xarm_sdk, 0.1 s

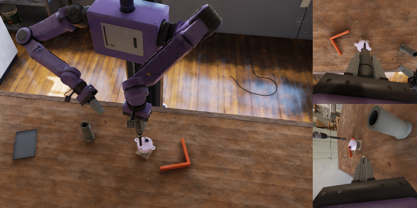R 400 -14 863, 33 80 -49, 20 -57 -80, 2. L 504 220 1008, 0 0 -100, -2 -100 0, 31. Base. Camera 1067 488 1923, -58 -20 -79, -33 95 0
right.set_servo_cartesian([399.8, -14.1, 862.9, -121.7, -20.3, -10.4])
right.set_gripper_position(15)
left.set_servo_cartesian([504.2, 220.1, 1008.4, -179.9, 0.0, -1.2])
left.set_gripper_position(278)
base.move(0.0, 0.0, 0.0)

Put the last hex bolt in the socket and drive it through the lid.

right.set_servo_cartesian([408.3, 23.2, 863.1, -124.9, -37.5, 0.5])
right.set_gripper_position(0)
left.set_servo_cartesian([504.0, 220.1, 1009.4, -179.9, 0.0, -1.2])
left.set_gripper_position(0)
